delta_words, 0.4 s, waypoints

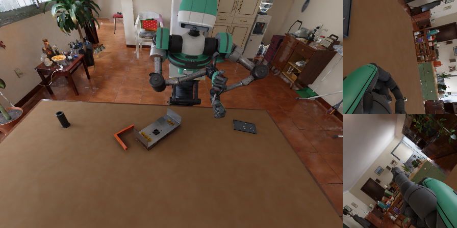R 327 386 670, 70 -8 -71, -72 -12 -69, 0, tips 66 94 80, 22 36 69, 5 32 58, -11 29 54, -27 36 68. L 327 629 706, -54 -18 -83, -70 -45 55, 0, tips 17 -39 106, 19 -51 108, 7 -43 71, -10 -41 62, -21 -40 56. Base. Camera 1515, 5 68 74, 100 -7 0

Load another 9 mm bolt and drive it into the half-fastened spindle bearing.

R left 3 near 1 cw 2t498501500i501501496m500503499r500502498l499501497 L left 33 up 8 near 2 tipnear 13 cw 5 tipright 11t500500500i500501499m500500499r500500499l501500500 B500500500
